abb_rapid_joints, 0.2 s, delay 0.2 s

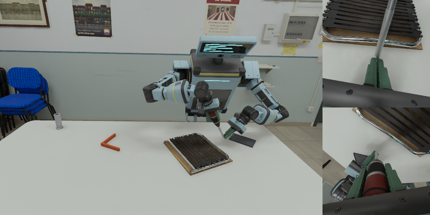R joints 106 40 -70 109 -77 80 89, 455 -78 194, -14 49 -86, -40 -82 -40, 37. L joints 66 37 -58 122 -122 60 -8, 423 16 58, 18 -69 -70, -97 -26 0, 2. Torso joints 383. Base. Camera 1411 -408 654, -92 2 -38, 1 100 2
T_ROB_R: MoveAbsJ [106.0,39.5,-70.3,108.9,-77.1,79.9,89.3], vmax, fine, tool0;
T_ROB_R: g_MoveTo 36.8;
T_ROB_L: MoveAbsJ [65.8,36.8,-58.2,122.3,-121.7,60.1,-7.7], vmax, fine, tool0;
T_ROB_L: g_MoveTo 1.6;
Set_torso [382.9];
Set_base [0.0,0.0,0.0];

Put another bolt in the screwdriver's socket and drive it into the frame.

T_ROB_R: MoveAbsJ [106.8,39.9,-69.6,108.8,-76.0,80.7,89.2], vmax, fine, tool0;
T_ROB_R: g_MoveTo 26.9;
T_ROB_L: MoveAbsJ [65.8,36.8,-58.1,122.3,-121.6,60.0,-7.7], vmax, fine, tool0;
T_ROB_L: g_MoveTo 0.0;
Set_base [0.0,-0.2,0.0];
